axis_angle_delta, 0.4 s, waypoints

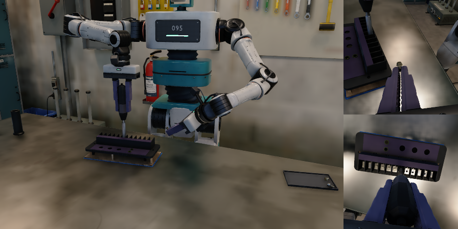R 447 -137 182, 1 0 -100, 1 -100 0, 33. L 433 49 100, -37 -75 -55, -93 30 21, 4. Base. Camera 1460 332 495, -92 -25 -29, -26 97 0

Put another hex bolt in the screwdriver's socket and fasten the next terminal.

right position: -0.1 -0.1 -0.3; rotation: -0.20 0.98 -0.05 0.6; gripper: 0.0
left position: 0.0 0.0 0.0; rotation: 0.82 0.56 0.12 0.1; gripper: 0.0
base: 0.0 0.0 0.0
